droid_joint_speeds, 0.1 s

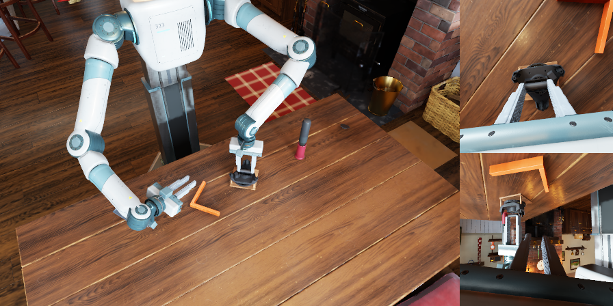R joints 47 36 -55 61 -53 95 85, 567 -183 183, -41 85 -32, -91 -39 14, 24. L joints 84 20 -118 96 80 -61 40, 563 75 95, 0 1 -100, -65 -76 0, 48. Torso joints 828. Base. Camera 1318 -409 1220, -58 31 -75, 49 87 -2

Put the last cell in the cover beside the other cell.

[0.00, 0.00, 0.00, 0.00, 0.00, 0.00, 0.00, 0.81, -0.03, -0.01, -0.02, -0.04, -0.02, 0.03, -0.01, 0.65, 0.000, 0.000, 0.000, 0.00]
